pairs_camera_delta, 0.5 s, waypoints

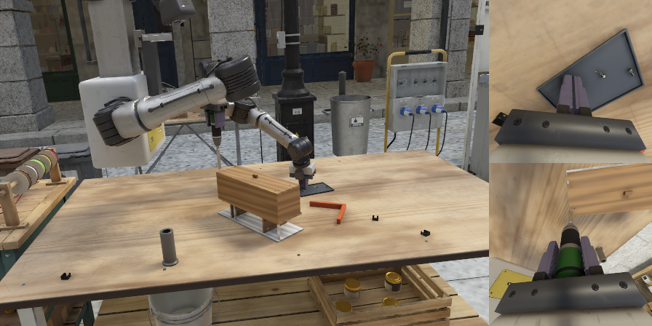R -99 -138 1410, 6 95 30, 71 17 -69, 33. L 245 91 1673, 17 85 50, 90 8 -44, 2. Base. Camera 629, -6 -95 -30

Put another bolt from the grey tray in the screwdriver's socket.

R: position x=+0 y=+4 z=+1 rotation rx=-0.1 ry=+0.0 rz=+0.0 grip=-33 | L: position x=+26 y=+3 z=-24 rotation rx=-0.1 ry=+0.7 rz=+0.0 grip=-1 | base forward=+0 left=+0 turn_left=+0.0
